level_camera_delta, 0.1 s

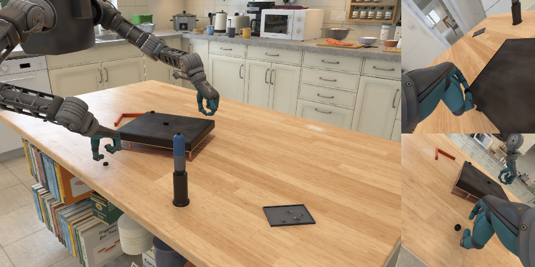R -312 490 984, 2 100 3, 59 -4 81, 16, tips 17 25 106, 17 69 108, 6 43 74, -10 40 66. L 24 432 1235, 2 100 -2, -69 3 72, 4, tips 17 -33 107, 19 -59 108, 7 -45 65, -10 -42 58. Base. Camera 521, 0 38 92, 100 1 0

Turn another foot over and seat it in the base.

R500500500500500500499t500499500i500499500m500500499r500500500 L500514501500500500496t500497498i501504499m500500500r500500500 B500500500
